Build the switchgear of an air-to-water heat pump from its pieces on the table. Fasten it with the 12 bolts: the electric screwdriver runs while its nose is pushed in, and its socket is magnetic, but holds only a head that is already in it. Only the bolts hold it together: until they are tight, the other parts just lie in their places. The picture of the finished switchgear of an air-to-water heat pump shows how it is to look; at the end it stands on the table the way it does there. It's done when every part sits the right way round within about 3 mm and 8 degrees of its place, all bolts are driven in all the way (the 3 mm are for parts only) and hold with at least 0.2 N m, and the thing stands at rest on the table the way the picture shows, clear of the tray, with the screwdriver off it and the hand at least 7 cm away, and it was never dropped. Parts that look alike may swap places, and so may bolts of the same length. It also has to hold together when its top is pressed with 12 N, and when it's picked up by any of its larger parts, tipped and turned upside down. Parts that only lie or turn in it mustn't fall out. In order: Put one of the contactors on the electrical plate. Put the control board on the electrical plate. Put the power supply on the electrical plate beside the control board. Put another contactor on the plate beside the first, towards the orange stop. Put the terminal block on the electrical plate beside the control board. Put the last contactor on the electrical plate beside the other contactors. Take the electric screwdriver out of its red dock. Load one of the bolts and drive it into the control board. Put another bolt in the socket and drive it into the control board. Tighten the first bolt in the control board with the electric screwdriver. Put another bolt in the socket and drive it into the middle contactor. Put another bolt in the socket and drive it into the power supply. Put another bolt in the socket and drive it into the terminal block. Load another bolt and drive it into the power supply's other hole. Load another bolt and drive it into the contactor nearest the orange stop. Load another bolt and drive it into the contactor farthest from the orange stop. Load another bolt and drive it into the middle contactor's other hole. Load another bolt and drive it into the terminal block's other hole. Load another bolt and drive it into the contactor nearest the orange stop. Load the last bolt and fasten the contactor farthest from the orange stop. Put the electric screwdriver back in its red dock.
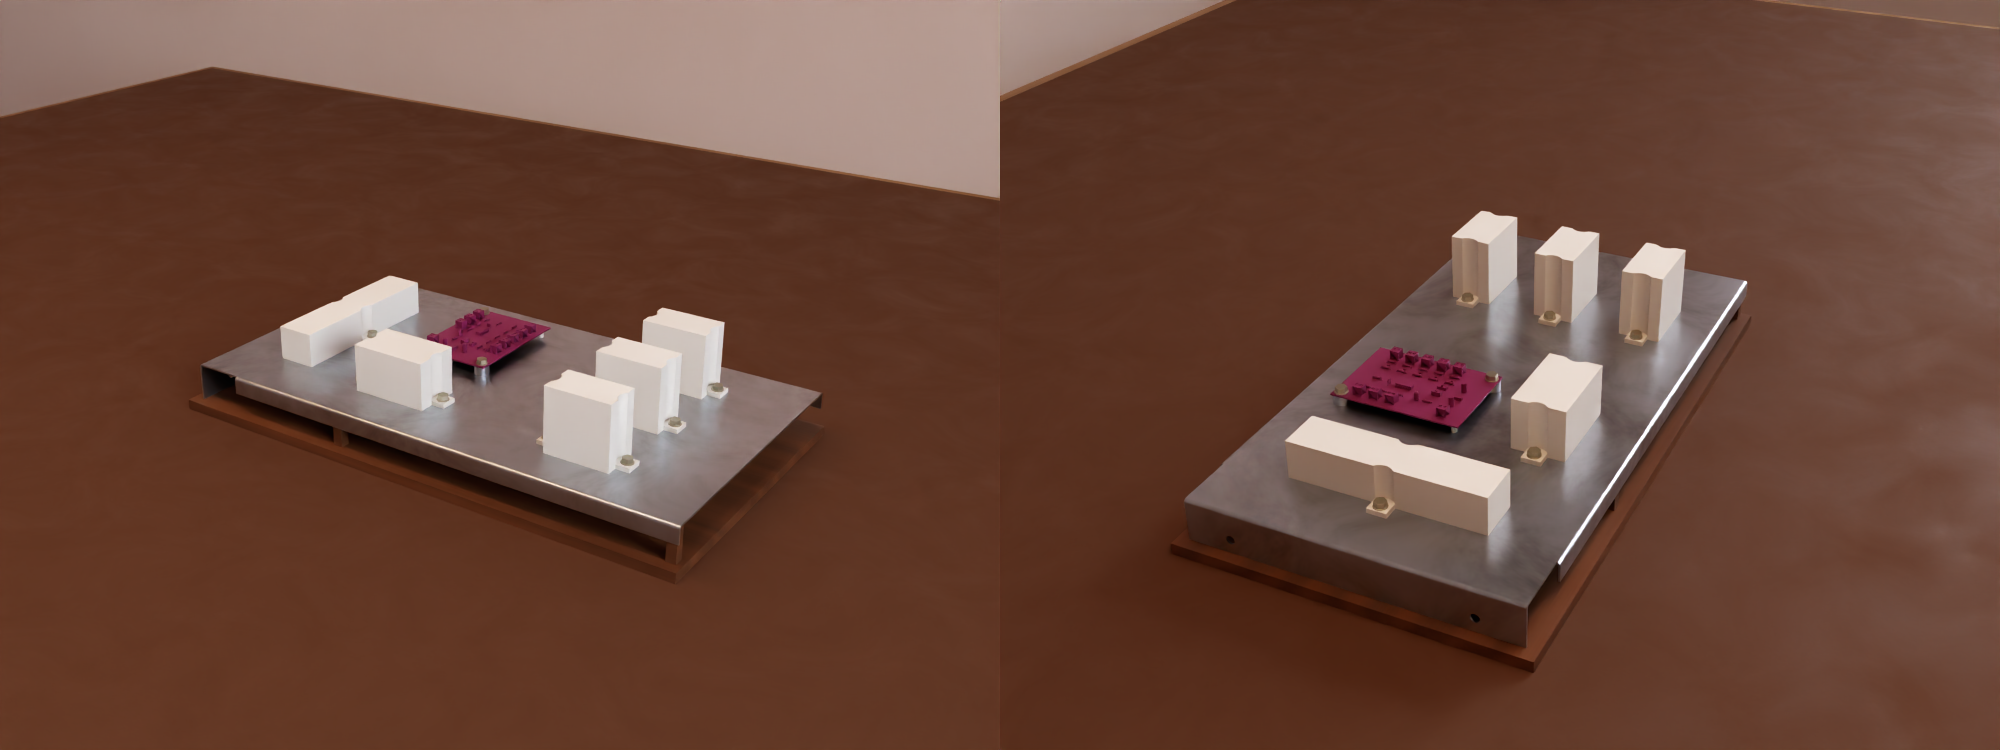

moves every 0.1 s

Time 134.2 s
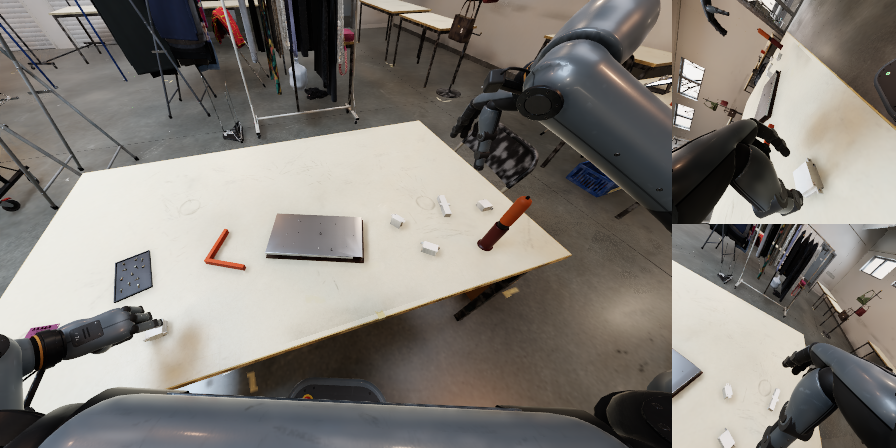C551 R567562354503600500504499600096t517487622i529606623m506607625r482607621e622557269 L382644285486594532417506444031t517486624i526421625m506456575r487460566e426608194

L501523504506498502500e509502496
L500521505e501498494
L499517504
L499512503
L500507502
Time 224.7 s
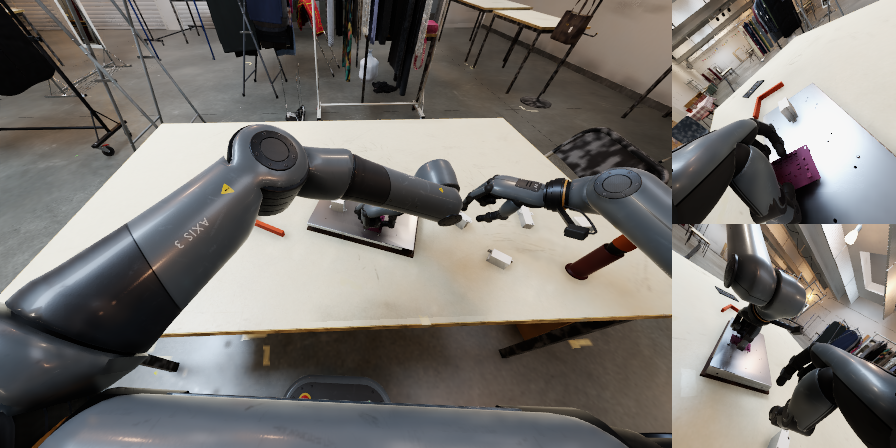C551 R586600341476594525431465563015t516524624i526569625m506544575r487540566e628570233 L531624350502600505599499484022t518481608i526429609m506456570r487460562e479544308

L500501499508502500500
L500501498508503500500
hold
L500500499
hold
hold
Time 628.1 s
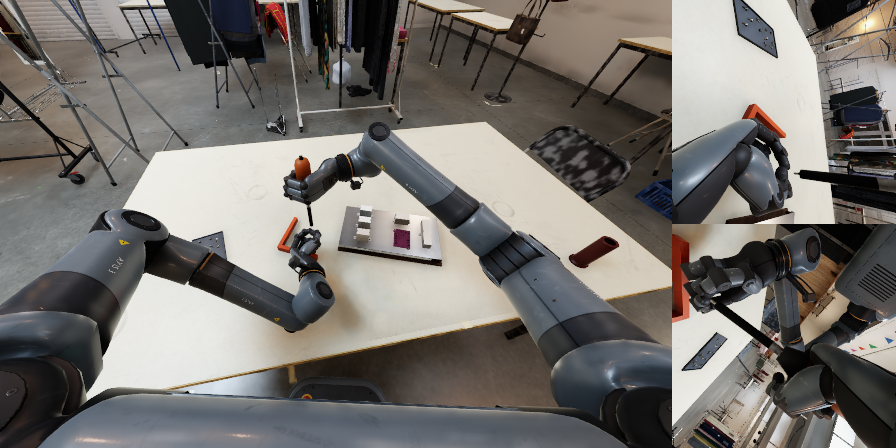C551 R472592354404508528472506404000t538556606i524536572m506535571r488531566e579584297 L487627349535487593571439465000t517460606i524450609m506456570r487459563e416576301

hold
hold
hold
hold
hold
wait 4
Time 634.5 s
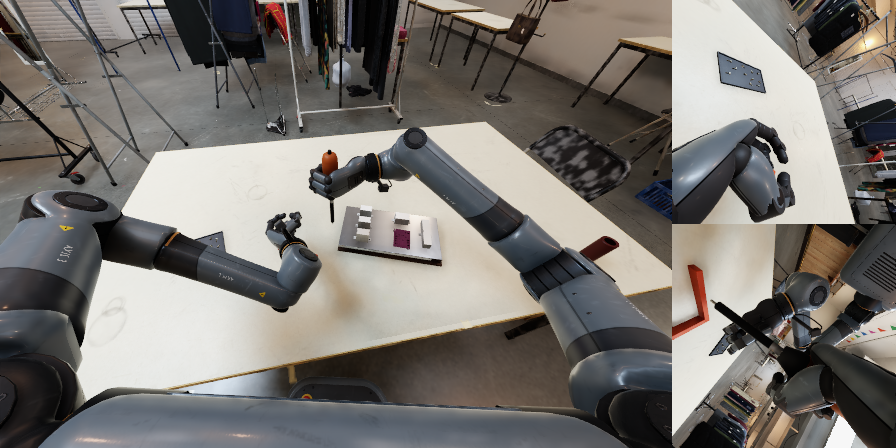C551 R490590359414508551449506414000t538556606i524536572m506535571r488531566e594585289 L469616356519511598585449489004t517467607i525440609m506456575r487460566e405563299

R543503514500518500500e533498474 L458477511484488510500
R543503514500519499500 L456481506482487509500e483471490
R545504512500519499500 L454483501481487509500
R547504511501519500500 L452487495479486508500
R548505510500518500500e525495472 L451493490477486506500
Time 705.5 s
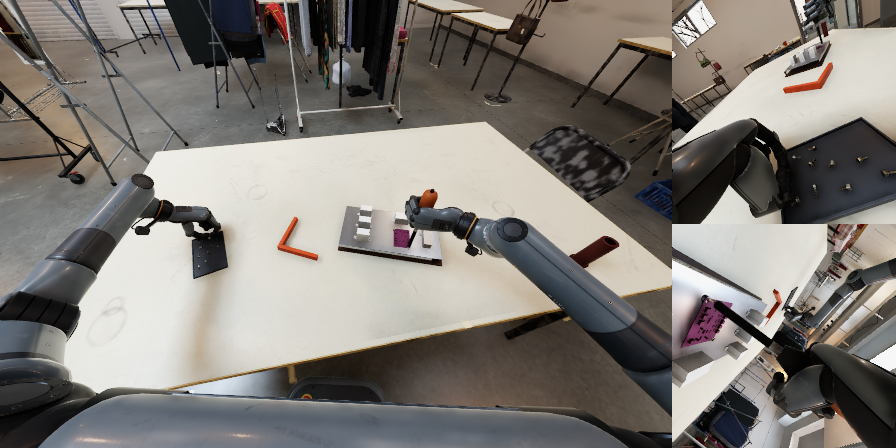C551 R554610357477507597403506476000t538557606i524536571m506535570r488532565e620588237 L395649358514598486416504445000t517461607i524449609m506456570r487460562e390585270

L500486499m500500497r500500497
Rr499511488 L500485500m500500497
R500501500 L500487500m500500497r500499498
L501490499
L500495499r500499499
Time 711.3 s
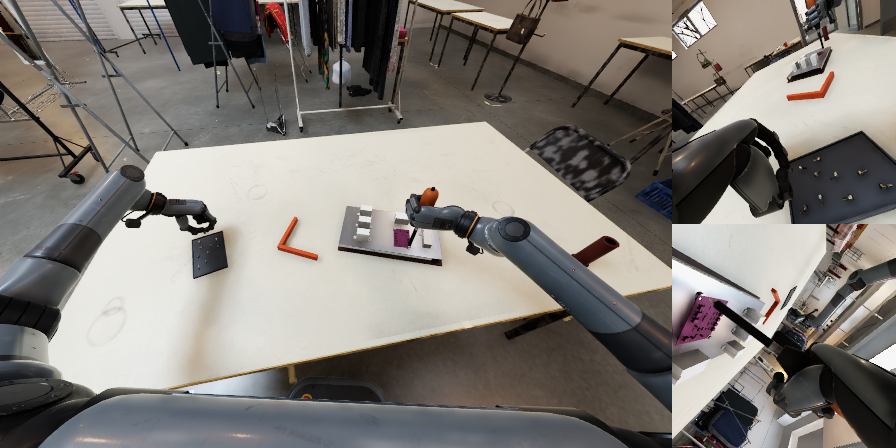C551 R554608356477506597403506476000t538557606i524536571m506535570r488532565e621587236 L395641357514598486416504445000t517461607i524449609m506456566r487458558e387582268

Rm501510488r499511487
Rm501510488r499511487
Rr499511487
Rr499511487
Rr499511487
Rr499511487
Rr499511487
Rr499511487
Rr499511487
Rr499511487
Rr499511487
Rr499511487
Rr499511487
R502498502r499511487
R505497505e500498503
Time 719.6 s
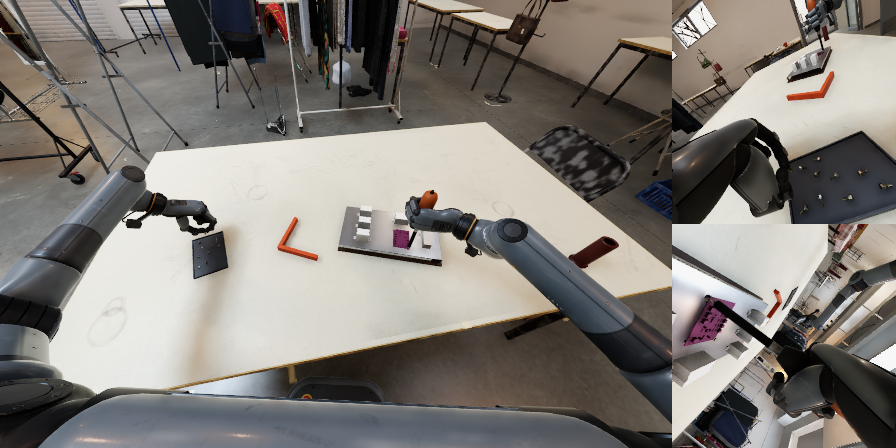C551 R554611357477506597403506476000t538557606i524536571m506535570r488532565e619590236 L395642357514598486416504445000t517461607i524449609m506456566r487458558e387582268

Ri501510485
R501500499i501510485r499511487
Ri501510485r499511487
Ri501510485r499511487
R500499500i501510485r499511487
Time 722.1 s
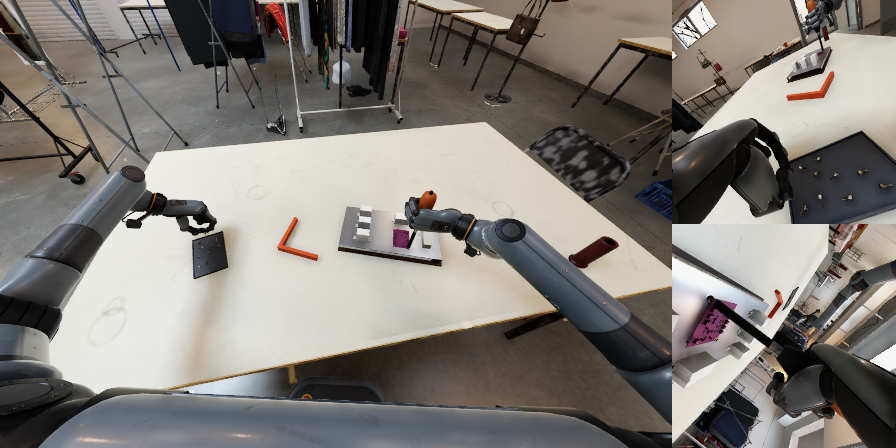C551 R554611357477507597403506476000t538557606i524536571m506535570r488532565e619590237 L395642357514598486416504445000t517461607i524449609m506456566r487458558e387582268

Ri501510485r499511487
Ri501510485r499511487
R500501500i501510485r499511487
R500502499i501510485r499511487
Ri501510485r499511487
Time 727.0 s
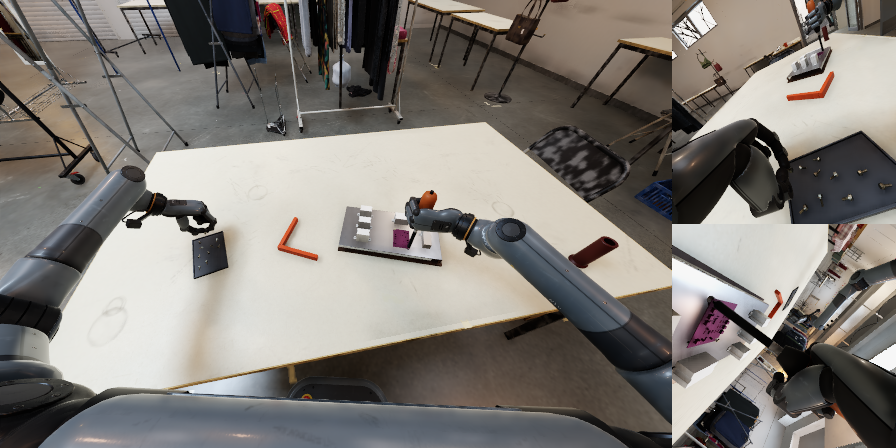C551 R555612357477507597403506476000t538557606i524536571m506535570r488532565e619590237 L395642357514598486416504445000t517461607i524449609m506456566r487458558e387582268

Ri501510485m501511488r499511487e501500500
R499501500i501510485m501511488r499511488
Ri501510485m501511488r499511488
R499501499i501510485m501511488r499511487
R499501499501500500500i501510485m501511488r499511487
Ri501510485m501511488r499511487
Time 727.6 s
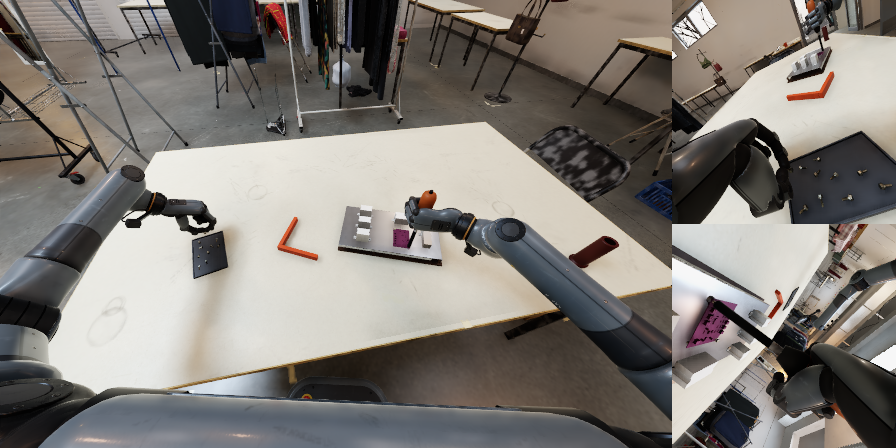C551 R554611357477507597403506476000t538557606i524536571m506535570r488532565e620589237 L395641357514598486416504445000t517461607i524449609m506456566r487458558e387582268

Ri501510485m501511488r499511487
Ri501510485m501511488r499511487
Ri501510485m501511488r499511487
Ri501510485m501511488r499511487
Ri501510485m501511488r499511487
Ri501510485m501511488r499511487
Ri501510485m501511488r499511487
Ri501510485m501511488r499511487
Ri501510485m501511488r499511487
Ri501510485m501511488r499511487
Ri501510485m501511488r499511487
Ri501510485m501511488r499511487
Ri501510485m501511488r499511487
Ri501510485m501511488r499511487
R500501500i501510485m501511488r499511487
R501501501i501510485m501511488r499511487
Ri501510485m501511488r499511487
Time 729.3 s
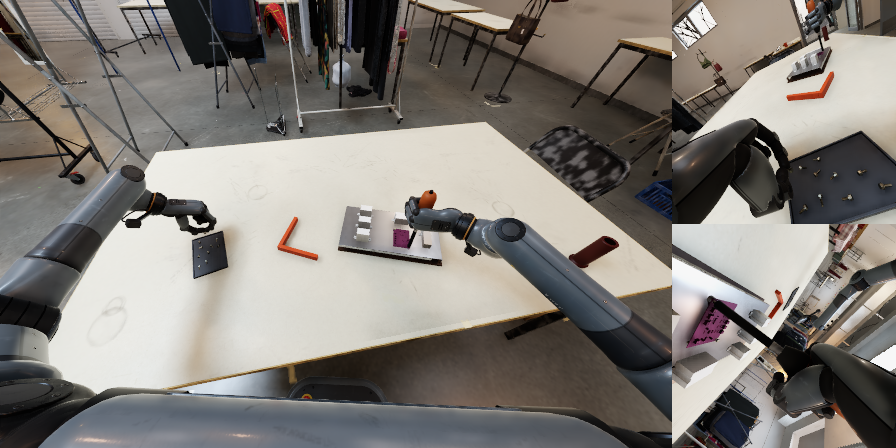C551 R554611357477507597403506476000t538557606i524536571m506535570r488532565e620589237 L395642357514598486416504445000t517461607i524449609m506456566r487458558e387582268

Ri501510485m501511488r499511487
Ri501510485m501511488r499511487
R501501500i501510485m501511488r499511487
Ri501510485m501511488r499511487
Ri501510485m501511488r499511487
Ri501510485m501511489r499511487
Ri501510485m501511489r499511487
Ri501510485m501510488r499511487
Ri501510485m501510488r499511487
Ri501510485m501510488r499511487
Ri501510485m501510488r499511487
Ri501510485m501510488r499511487
Ri501510485m501510488r499511487
Ri501510485m501510488r499511487
Ri501510485m501510488r499511487
Ri501510485m501510488r499511487
Ri501510485m501510488r499511487
Ri501510485m501510488r499511487
Ri501510485m501510488r499511487
R499501500i501510485m501511488r499511487
R498500499i501510485m501511488r499511487
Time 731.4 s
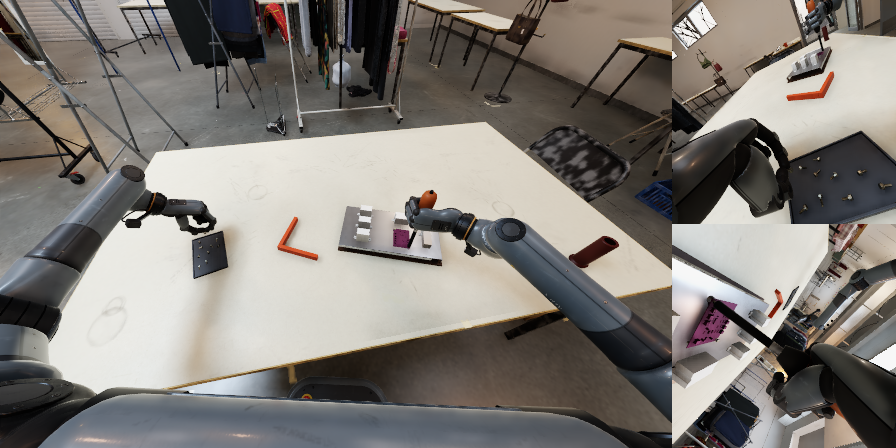C551 R554611357477507597403506477000t538557606i524536571m506535570r488532565e619589237 L395642357514598486416504445000t517461607i524449609m506456566r487458558e387582268

R499501499i501510485m501510488r499511487
R500502500i501510485m501510488r499511487
R500502500i501510485m501510488r499511487
R500503500i501510485m501511488r499511487
R500504500i501510485m501511488r499511487
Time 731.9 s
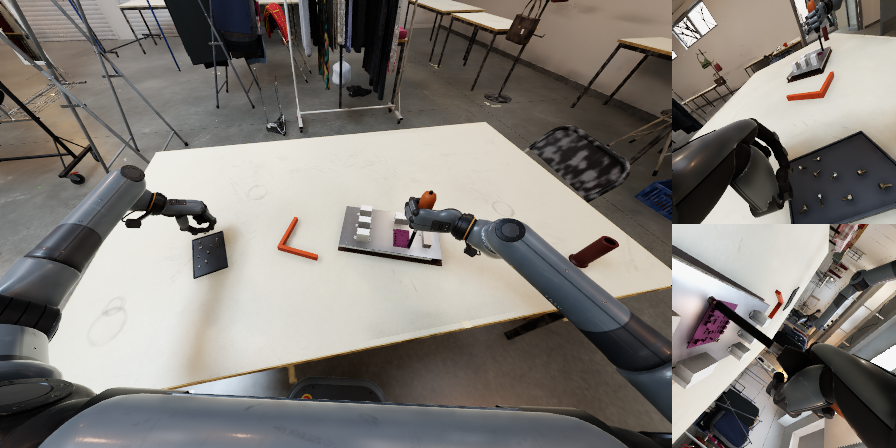C551 R554612357477507597403506476000t538557606i524536571m506535570r488532565e619590237 L395642357514598486416504445000t517461607i524449609m506456566r487458558e387582268

R500505500i501510485m501510488r499511487
Ri501510485m501510488r499511487
Ri501510485m501511488r499511487
Ri501510485m501511488r499511487
Ri501510485m501510488r499511487
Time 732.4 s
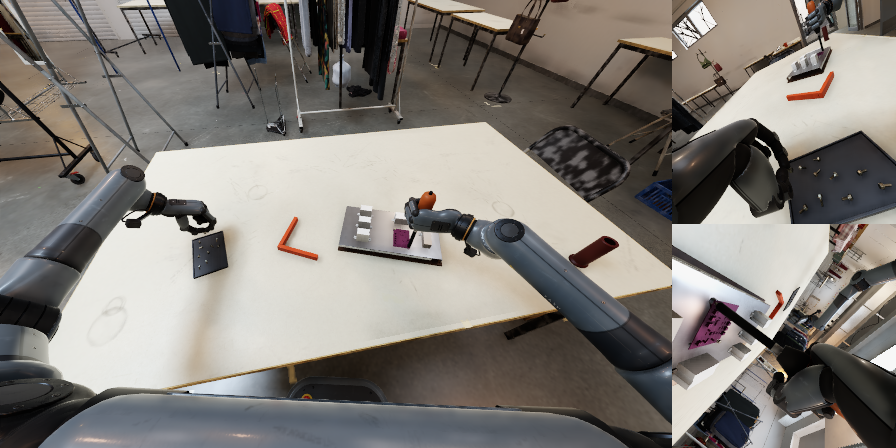C551 R554612357477507597403506476000t538557606i524536571m506535570r488532565e619590237 L395642357514598486417504445000t517461607i524449609m506456566r487458558e387582268

Ri501510485m501510488r499511487
Ri501510485m501511488r499511487
Ri501510485m501511488r499511487
Ri501510485m501511488r499511487
Ri501510485m501510488r499511487
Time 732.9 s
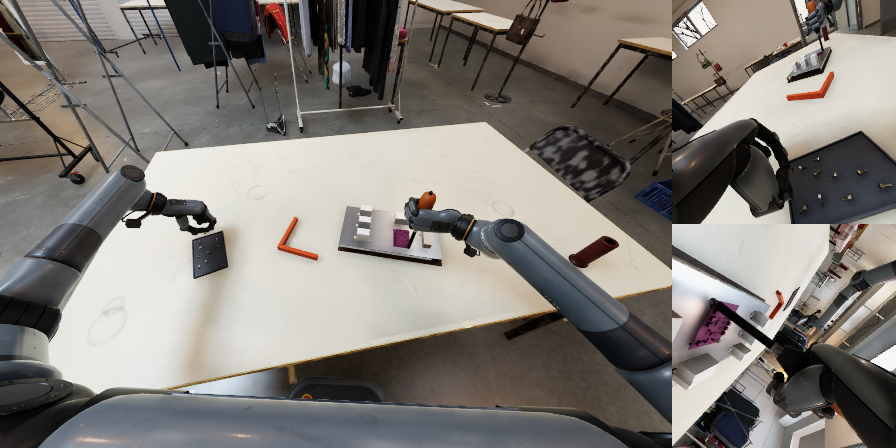C551 R554612357477507597403506476000t538557606i524536571m506535570r488532565e619590237 L395642357514598486416504445000t517461607i524449609m506456566r487458558e387582268

Ri501510485m501510488r499511487
Ri501510485m501511488r499511487
R500502500i501510485m501511488r499511487
R500500500i501510485m501511488r499511487
R500498500i501510485m501510488r499511487
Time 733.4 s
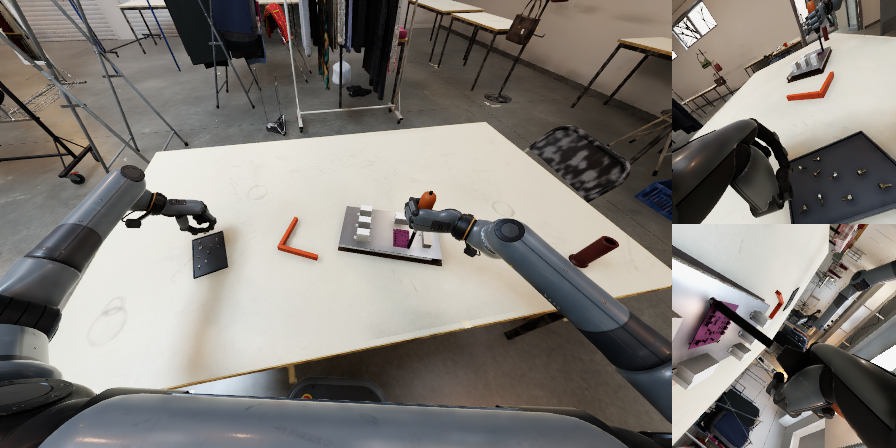C551 R554612357477507597403506476000t538557606i524536571m506535570r488532565e619590237 L395642357514598486416504445000t517461607i524449609m506456566r487458558e387582268

Ri501510485m501510488r499511487
Ri501510485m501511488r499511487
Ri501510486m501511488r499511487
Rm501511488r499511487
Rm501510488r499511487
Ri501510485m501510488r499511487
R500501500i501510485m501511488r499511487
R500502501i501510485m501511488r499511487
R500503501i501510485m501511488r499511487
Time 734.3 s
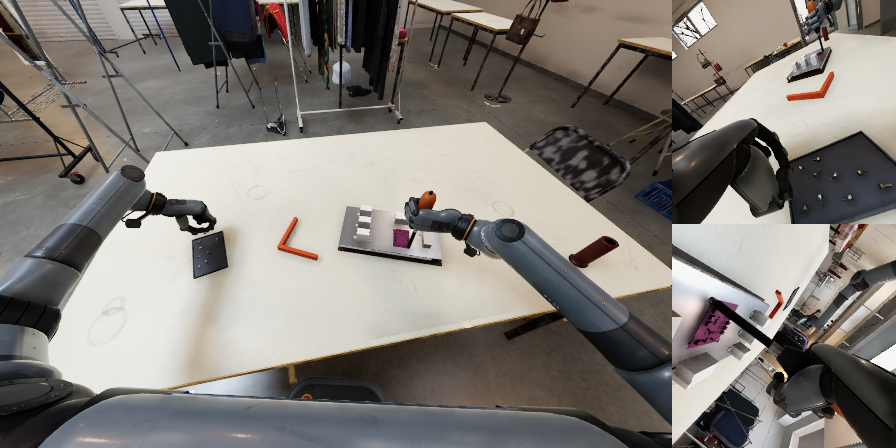C551 R554612357477507597403506476000t538557606i524536571m506536570r488532565e619590237 L395641357514598486416504445000t517461607i524449609m506456566r487458558e387582268

R500504501i501510486m501510488r499511487
Rm501510488r499511487
R500503500m501511488r499511487
R501503500i501510485m501511488r499511487e499502499
Ri501510485m501511488r499511487
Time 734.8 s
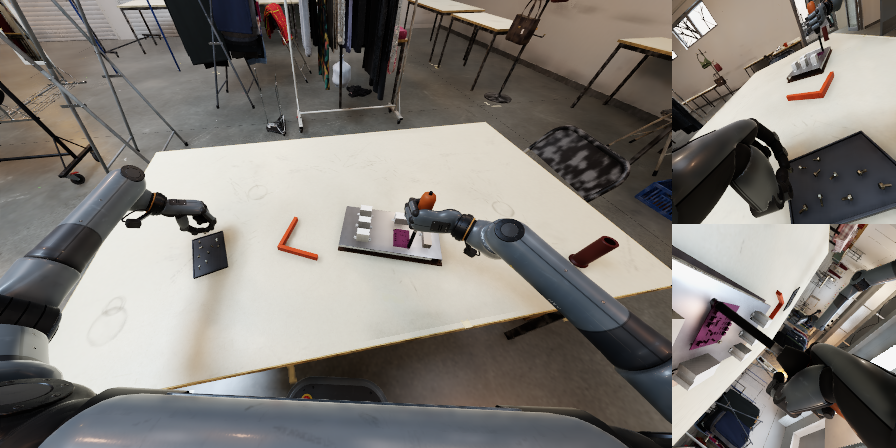C551 R554612357477507597403506476000t538557606i524536571m506536570r488532565e619590237 L395641357514598486416504445000t517461607i524449609m506456566r487458558e387582268

Ri501510485m501510488r499511487
R500503500i501510485m501510488r499511487
Ri501510485m501511488r499511487
Ri501510485m501511488r499511487
R500503500i501510485m501511488r499511487
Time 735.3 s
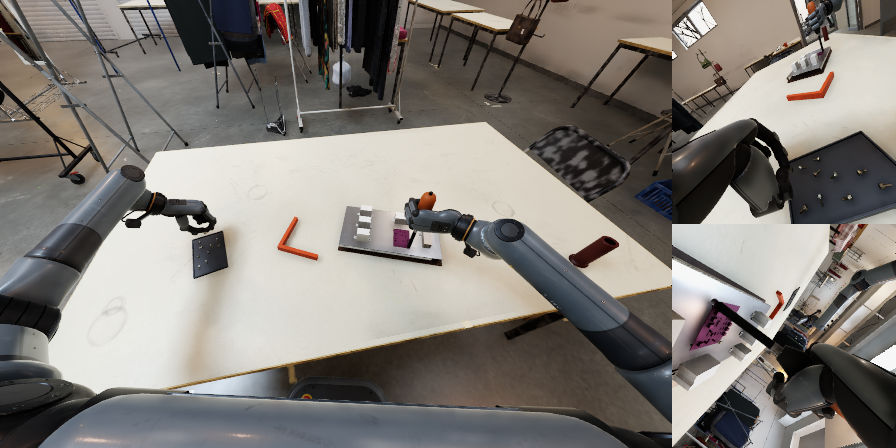C551 R554612357477507597403506476000t538557606i524536571m506536570r488532565e619590237 L395641357514598486416504445000t517461607i524449609m506456566r487458558e387582268

Ri501510485m501511488r499511487
Ri501510485m501510488r499511487
Ri501510485m501510488r499511487
Ri501510485m501511489r499511487
Ri501510485m501511489r499511487
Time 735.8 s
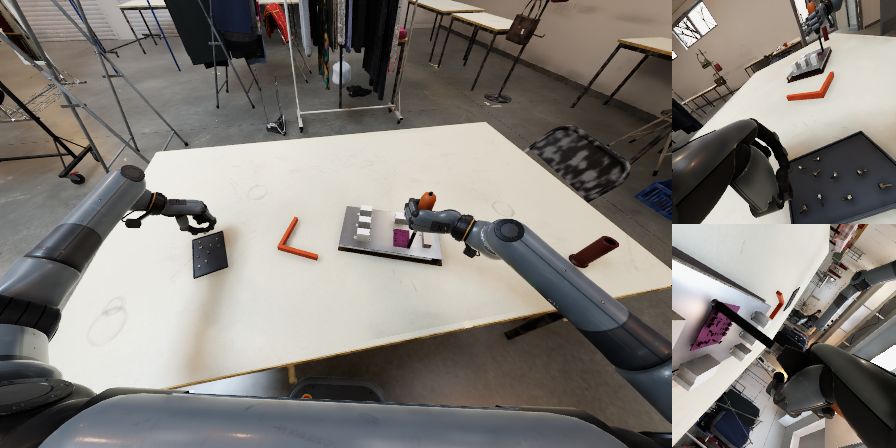C551 R554613357477507597403506476000t538557606i524536571m506536570r488532565e619590237 L395641357514598486416504445000t517461607i524449609m506456566r487458558e387582268

Ri501510485m501511488r499511487
R500503501i501510485m501510488r500511487
Ri501510485m501510488r500511487
Ri501510485m501510488r500511487
R500503500i501510485m501510488r500511487
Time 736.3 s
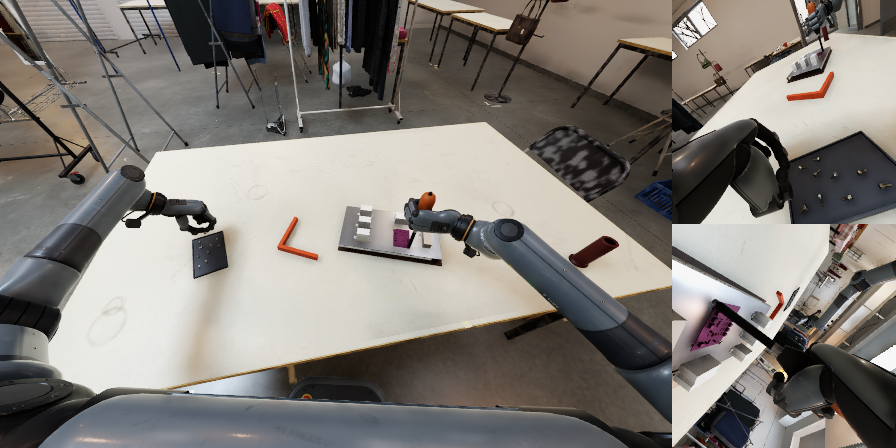C551 R554613358477507597403506476000t538557606i524536571m506536570r488532565e619590238 L395641357514598486416504445000t517461607i524449609m506456566r487458558e387582268

Ri501510485m501510488r500511487
Ri501510485m501510488r500511487
Ri501510485m501510488r500511487
Ri501510485m501510488r500511487
Ri501510485m501510488r500511487
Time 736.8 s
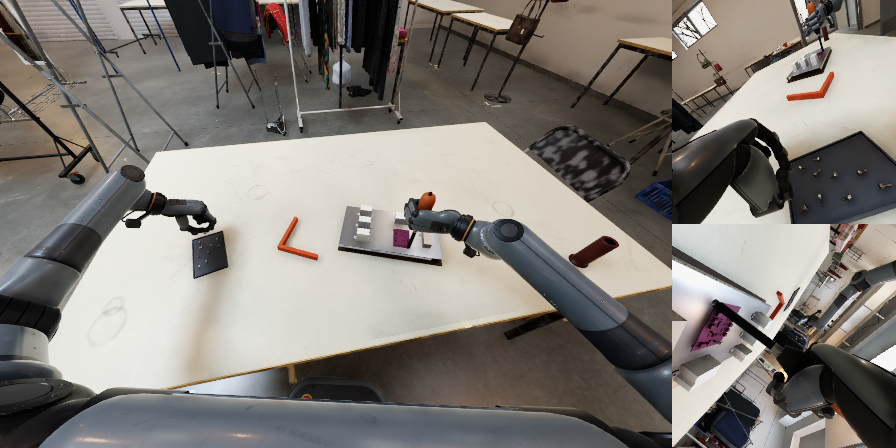C551 R554613358477507597403506476000t538557606i524536571m506536570r488532565e619590238 L395641357514598486416504445000t517461607i524449609m506456566r487458558e387582268

Ri501510485m501510488r500511487
Ri501510485m501510488r500511487
Ri501510485m501510488r500511487
R500502500i501510485m501510488r500511487
R500495500i501510485m501510488r500511487
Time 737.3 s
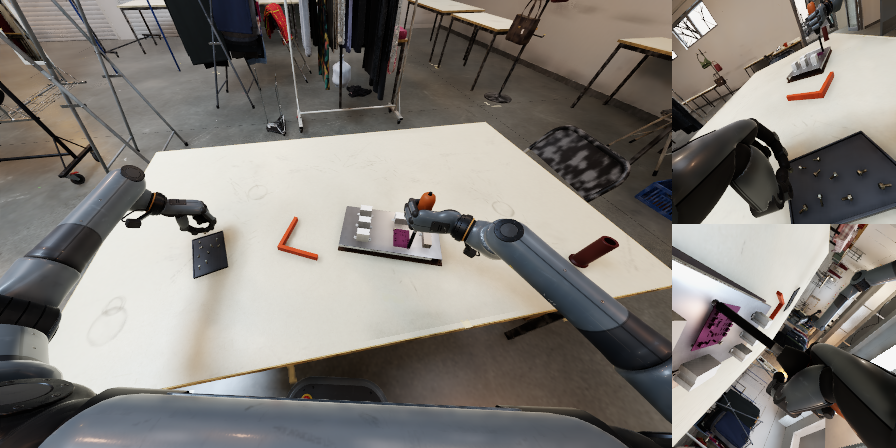C551 R554612357477507597403506476000t538557606i524536571m506536570r488532565e619590237 L395641357514598486416504445000t517461607i524449609m506456566r487458558e387582268

R500486499i501510485m501510488r500511487
R500486499i501510485m501510488r500511487
R500491498i501510485m501510488r500511487
Ri501510485m501510488r500511487
Ri501510485m501510487r500511487
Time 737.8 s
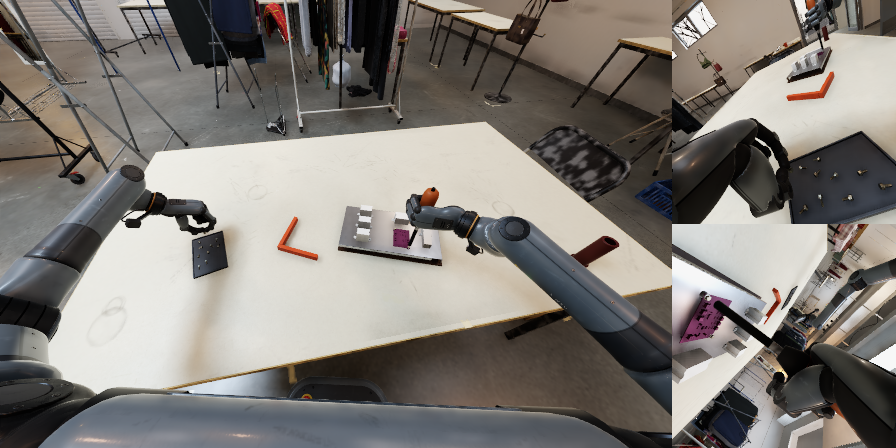C551 R554608357477506597403506476000t538557606i524536571m506536570r488532565e620588237 L395641357514598486416504445000t517461607i524449609m506456566r487458558e387582268

Ri501510485m501510487r500511487
Ri501510485m501510488r500511487
Ri501510485m501510488r500511487
Ri501510485m501510488r500511487
R500499500i501510485m501510488r500511487
Ri501510485m501510488r500511487
Ri501510485m501510488r500511487
Ri501510485m501510488r500511487
Ri501510485m501510488r500511487
Ri501510485m501510488r500511487
Ri501509485m501510488r500511487
Rm501510488r500511487
Rm501510488r500511487
Rm501510488r500511487
Rm501510488r500511487
Rm501510488r500511487
Rm501510488r500511487
Rm501510488r500511487
Rm501510488r500511487
Rm501510488r500511487
Rm501510488r500511487
Rm501510488r500511487
Rm501510488r500511487
Rm501510488r500511487
Ri501509485m501510488r500511487
Ri501509485m501510488r500511487
Ri501509485m501510488r500511486
Ri501509485m501510488r500511486
Ri501509485m501510488r500511487
Rm501510488r500511487
Rm501510488r500511487
Rm501510488r500511487
Rm501510488r500511487
Rm501510488r500511487
Rm501510488r500511487
R500498500m501510488r500511487
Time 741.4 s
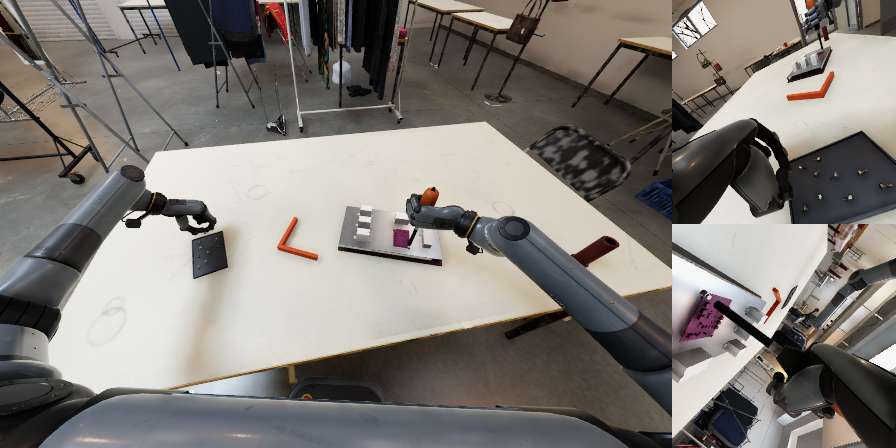C551 R554608357477506597403506476000t538557606i524536571m506535570r488532565e620588237 L395641357514598486416504445000t517461607i524449609m506456566r487458558e387582268

R500493500m501510488r500511487
R499486500m501510488r500511487e507486503
R498477500m501510488r500511487
R497472504i501509485m501510488r500511487
R492475518i501509485m501510488r500511487e508478526
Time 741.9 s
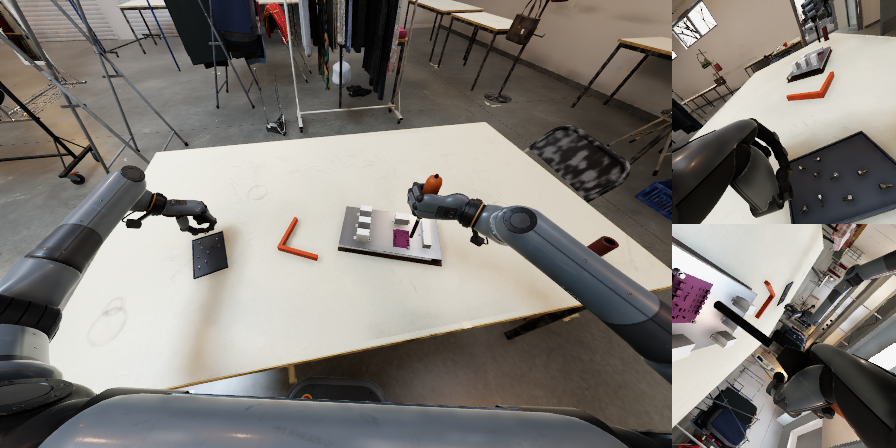C551 R553599359477506597403506476000t538557606i524536571m506535570r488532565e623582239 L395642357514598486416504445000t517461607i524449609m506456566r487458558e387582268

R487483532i501509485m501510488r500511487
R485494536499500500500m501510488r500511487
R486505531m501510488r500511487
R491517517m501510488r500511487e489512518
R495523505m501510488r500511487
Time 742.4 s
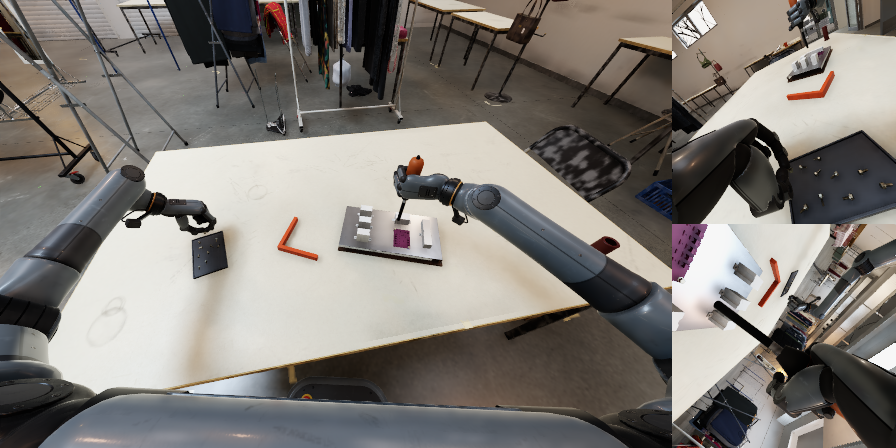C551 R547601373477506597403506476000t538557606i524536571m506535570r488532565e620582256 L395642357514598486417504445000t517461607i524449609m506456566r487458558e387582268

R498522499i501509485m501510488r500511488
R500516500i501509485m501510488r500511488
R501511501i501509485m501510488r500511488
R501508501i501509485m501510488r500511487
R500505500i501509485m501510488r500511487
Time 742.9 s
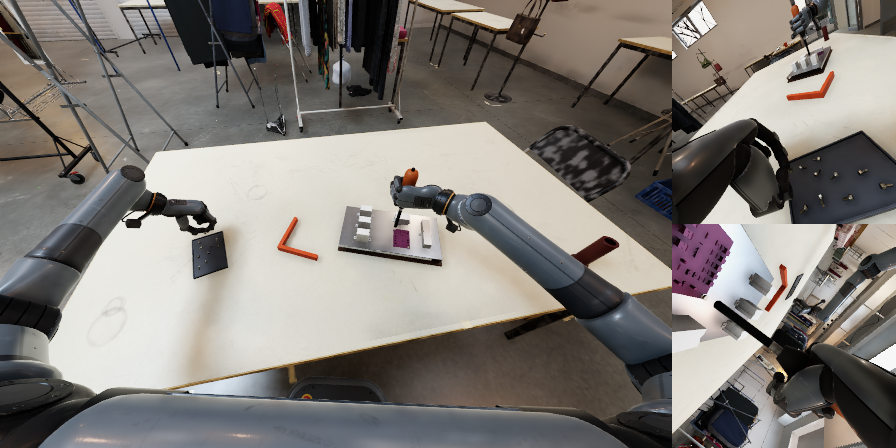C551 R546608374477506597403506476000t538557606i524536571m506536570r488532565e617589255 L395642357514598486416504445000t517461607i524449609m506456566r487458558e387582268

Ri501509485m501510488r500511487
Ri501509485m501510488r500511487
R500499499i501509485m501510488r500511487
Ri501509485m501510488r500511487
Ri501509485m501510488r500511487
Ri501509485m501510488r500511487
Ri501509485m501510488r500511487
Ri501509485m501510488r500511487
Ri501509485m501510488r500511487
Ri501509485m501510488r500511487
Ri501509485m501510488r500511487
Ri501509485m501510488r500511487
Ri501509485m501510488r500511487
Ri501509485m501510488r500511487
Ri501509485m501510488r500511487
Ri501509485m501510488r500511487
Ri501509485m501510488r500511487
Ri501509485m501510488r500511487
Ri501509485m501510488r500511487
Ri501509485m501510488r500511488
Ri501509485m501510488r500511488
Ri501509485m501510488r500511487
Ri501509485m501510488r500511487
Ri501509485m501510489r500511487
Ri501509485m501510489r500511487
Ri501509485m501510488r500511487
Ri501509485m501510488r500511487
Ri501509485m501510488r500511487
Ri501509485m501510488r500511487
R500501501i501509485m501510488r500511487
R499504502499500499500i501509485m501510488r500511487
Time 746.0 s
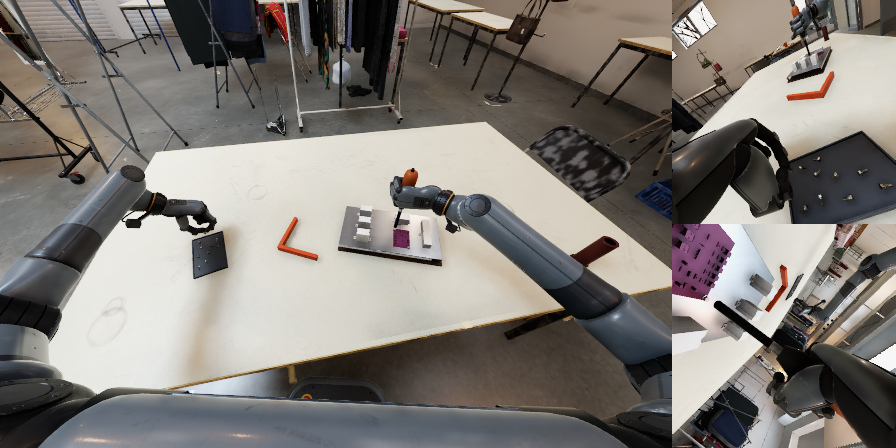C551 R546608374477506597403506476000t538557606i524536571m506536570r488532565e616589255 L395642357514598486416504445000t517461607i524449609m506456566r487458558e387582268

R499505501i501509485m501510488r500511487
R500504500i501509485m501510488r500511487
R501504499i501509485m501510488r500511487e500501500
R501503500i501509485m501510488r500511487
R501504501i501509485m501510488r500511487
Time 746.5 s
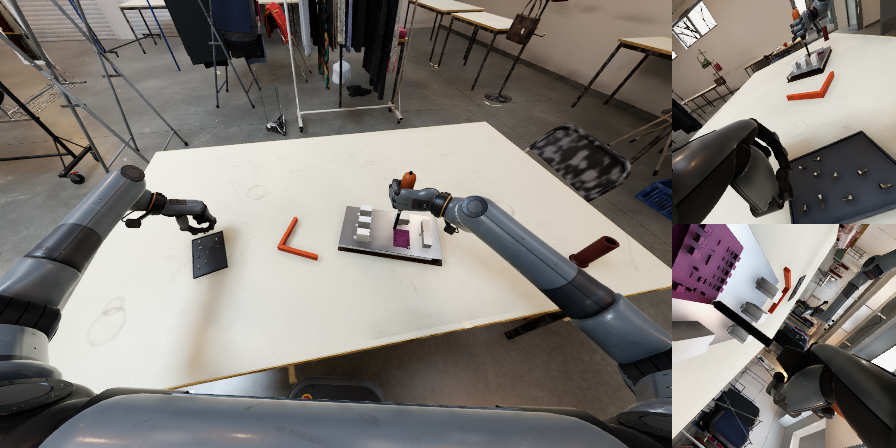C551 R546611374477507597403507476000t538557606i524536571m506536570r488532565e615590255 L395641357514598486416504445000t517461607i524449609m506456566r487458558e387582268

R500505502i501509485m501510488r500511487
Ri501509485m501510488r500511487
R501505501i501509485m501510488r500511487
Ri501509485m501510488r500511487
R501505501i501509485m501510488r500511487
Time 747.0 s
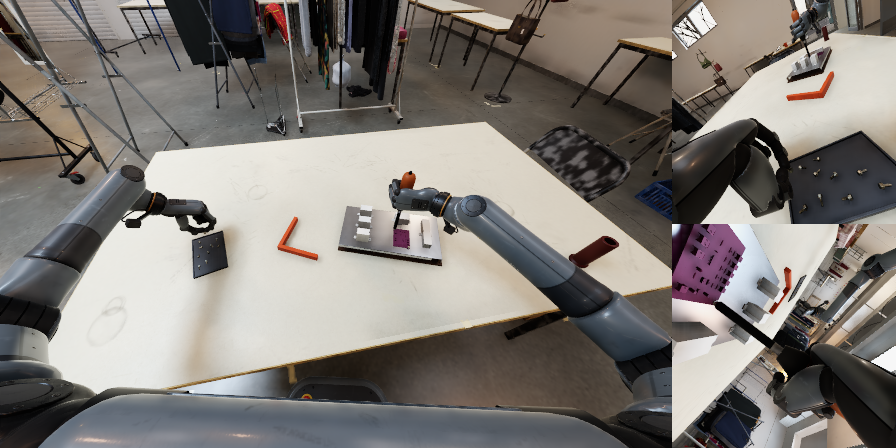C551 R546611375477508597403506476000t538557606i524536571m506536570r488532565e615590256 L395641357514598486417504445000t517461607i524449609m506456566r487458558e387582268

Ri501509485m501510488r500511487
R500504500i501509485m501510488r500511487
Ri501509485m501510488r500511487
R499504499i501509485m501510488r500511487
R499505499i501509485m501510488r500511487
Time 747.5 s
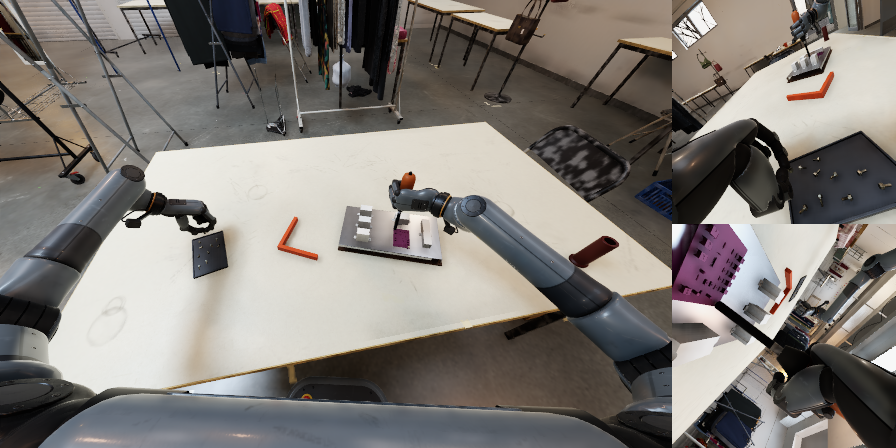C551 R546612375477508597403506476000t538557606i524536571m506536570r488532565e615590256 L395641357514598486416504445000t517461607i524449609m506456566r487458558e387582268

Ri501509485m501510488r500511487
Ri501509485m501510488r500511487
R500504500i501509485m501510488r500511487
Ri501509485m501510488r500511487
R500504499i501509485m501510488r500511487
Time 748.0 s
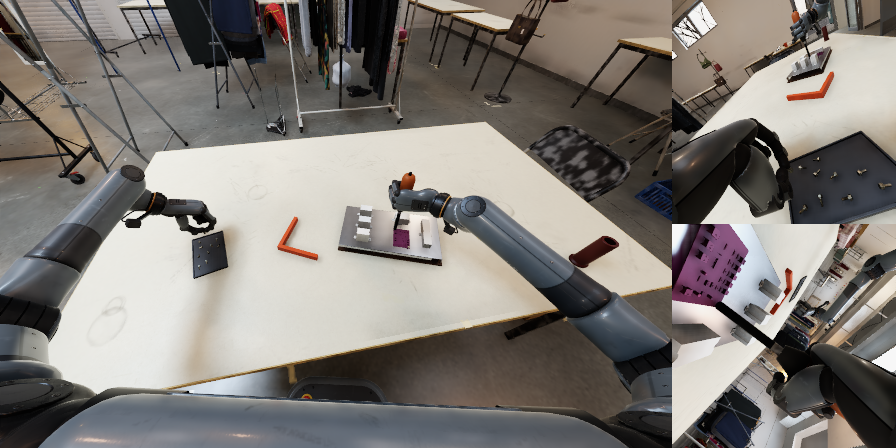C551 R546612375477508597403507476000t538557606i524536571m506536570r488532565e615591256 L395641357514598486416504445000t517461607i524449609m506456566r487458558e387582268

Ri501509485m501510488r500511487
Ri501509485m501510488r500511487
Ri501509485m501510488r500511487
Ri501509485m501510488r500511487
Rm501510488r500511487
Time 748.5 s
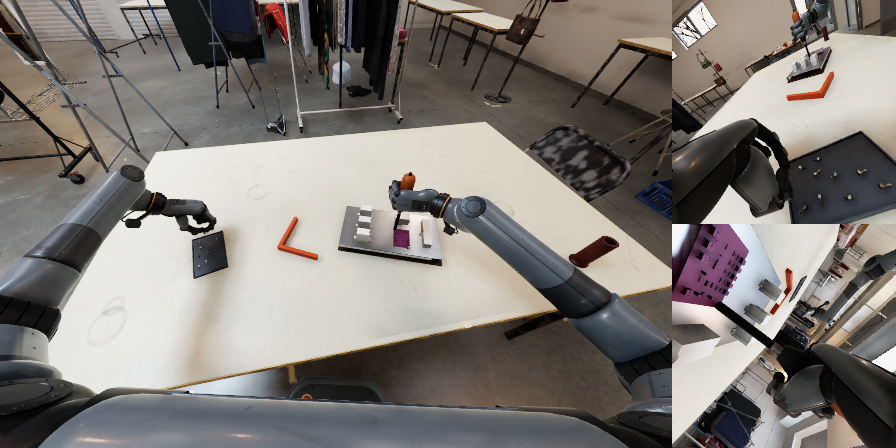C551 R546612375477508597403507476000t538557606i524536571m506536570r488532565e615591256 L395641357514598486416504445000t517461607i524449609m506456566r487458558e387582268

Rm501510488r500511487
Rm501510488r500511487
R499504500m501510488r500511487
Ri501509485m501510488r500511487
Ri501510485m501510488r500511487
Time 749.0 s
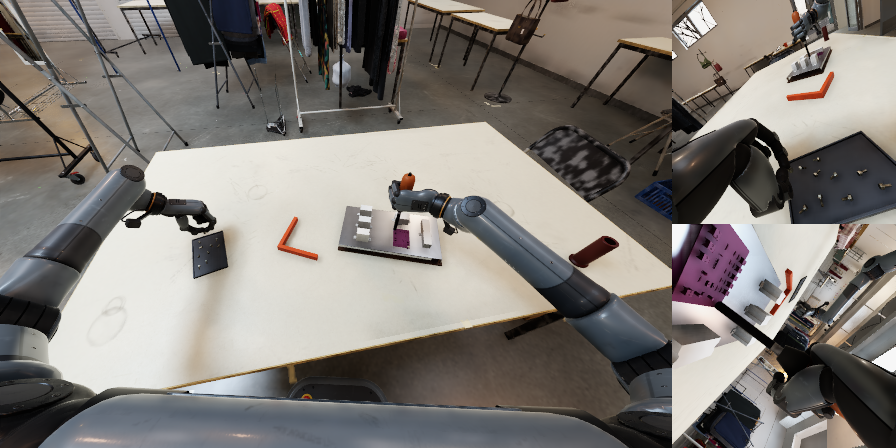C551 R546613375476508597403507476000t538557606i524536571m506536570r488532565e615591256 L395641357514598486416504445000t517461607i524449609m506456566r487458558e387582268

R500504500i501510485m501510488r500511487
Ri501509485m501510488r500511487
Ri501509485m501510488r500511487
Rm501510488r500511487
Rm501510488r500511487
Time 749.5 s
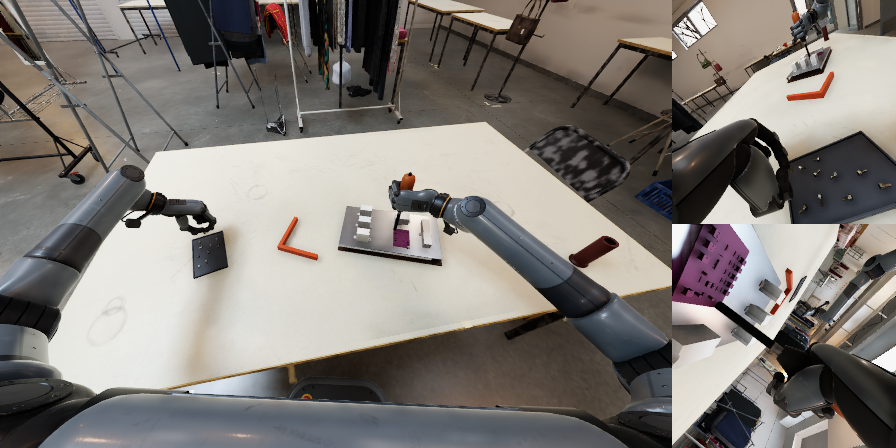C551 R546613375477508597403507476000t538557606i524536571m506536570r488532565e615591256 L395641357514598486417504445000t517461607i524449609m506456566r487458558e387582268

Ri501510485m501510488r500511487
Ri501510485m501510488r500511487
Ri501510485m501510488r500511487
Ri501510485m501510488r500511487
Ri501510485m501510488r500511487
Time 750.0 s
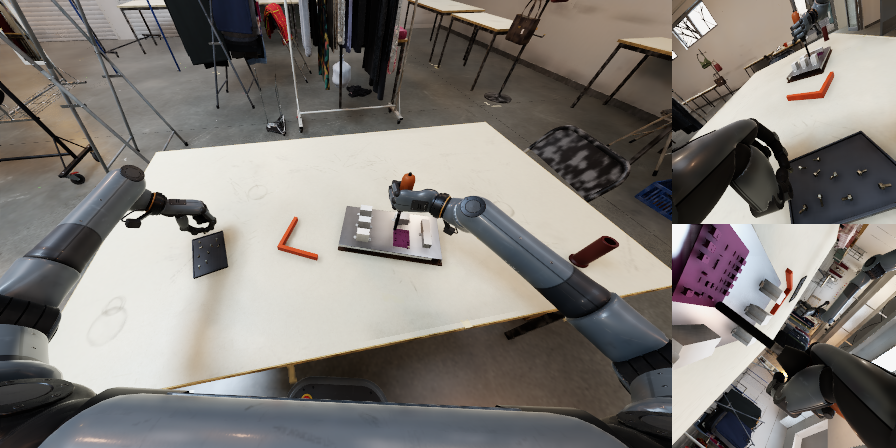C551 R546613375477508597403507476000t538557606i524536571m506536570r488532565e615591256 L395641357514598486416504445000t517461607i524449609m506456566r487458558e387582268

Ri501510485m501510488r500511487
Ri501510485m501510488r500511487
R500498499i501510485m501510487r500511487e500499498
R500488497i501510485m501510487r500511487
R500486497i501510485m501510488r500511487
